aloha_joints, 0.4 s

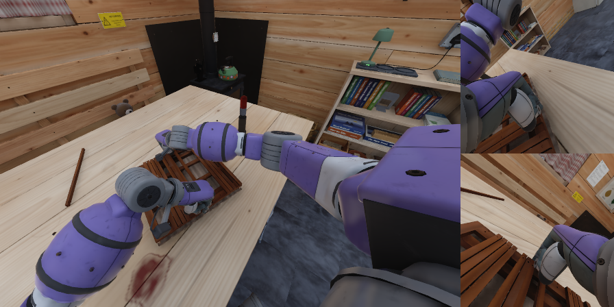R joints 85 29 -66 76 20 -45 51, 703 -113 44, 30 4 -95, 94 13 30, 0, tips 21 44 80, 17 48 124, 6 44 75, -10 40 66. L joints 70 14 -60 107 57 -77 -20, 382 -110 48, 0 1 -100, 2 100 1, 0, tips 21 -44 80, 18 -46 124, 6 -44 74, -10 -40 66. Torso joints 379. Base. Head -37 45. Camera 167 -49 500, 56 -42 -71, -60 -80 0
[1.226, 0.249, -1.041, 1.874, 1.001, -1.350, -0.348, 0.00, 0.021, -0.044, 0.080, 0.018, -0.046, 0.124, 0.006, -0.044, 0.074, -0.010, -0.040, 0.066, 1.487, 0.507, -1.158, 1.330, 0.347, -0.786, 0.896, 0.00, 0.021, 0.044, 0.080, 0.017, 0.048, 0.124, 0.006, 0.044, 0.075, -0.010, 0.040, 0.066, 0.379, 0.000, 0.000, 0.000, -0.644, 0.789]

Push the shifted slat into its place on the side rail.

[1.231, 0.245, -1.039, 1.863, 1.005, -1.349, -0.352, 0.00, 0.021, -0.044, 0.080, 0.017, -0.048, 0.125, 0.006, -0.044, 0.074, -0.010, -0.041, 0.066, 1.479, 0.516, -1.155, 1.352, 0.341, -0.796, 0.903, 0.00, 0.021, 0.044, 0.081, 0.017, 0.047, 0.124, 0.006, 0.043, 0.075, -0.010, 0.040, 0.066, 0.379, 0.000, 0.000, 0.000, -0.643, 0.789]
